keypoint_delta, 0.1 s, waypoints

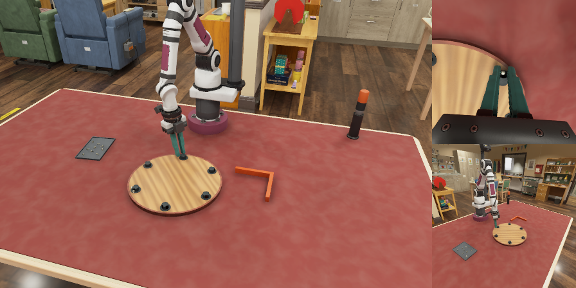R -123 694 1027, 13 99 -1, 78 -10 62, 12. Camera 724, 1 54 84, 100 -1 0

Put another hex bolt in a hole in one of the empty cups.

R499482500498500503498500503
